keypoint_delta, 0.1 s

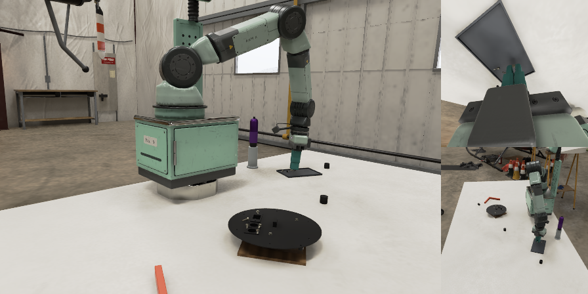R 289 297 1191, -8 100 -2, -1 -2 -100, 6. Camera 1091, 0 19 98, 100 -2 0

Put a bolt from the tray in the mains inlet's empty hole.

R499500494505499504499501517
